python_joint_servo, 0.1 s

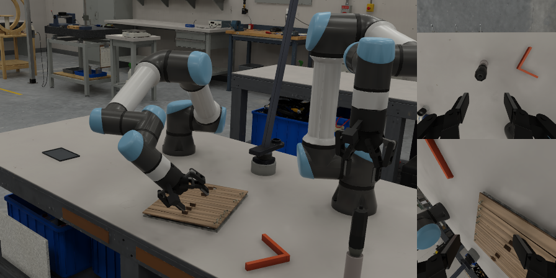R joints 27 51 57 75 57 -24, 545 120 89, -65 28 -71, 41 -66 -63, 85. L joints -38 0 95 95 90 -38, 528 622 313, 1 1 -100, 0 -100 -1, 61. Camera 1555 1042 698, -72 -62 -29, -66 75 3
right.servo_j([0.465, 0.884, 0.997, 1.307, 0.995, -0.412])
right.gripper.move(0.085)
left.servo_j([-0.668, 0.004, 1.655, 1.656, 1.570, -0.669])
left.gripper.move(0.061)

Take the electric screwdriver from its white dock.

right.servo_j([0.460, 0.796, 1.147, 1.497, 1.047, -0.629])
left.servo_j([-0.676, 0.035, 1.670, 1.709, 1.569, -0.677])
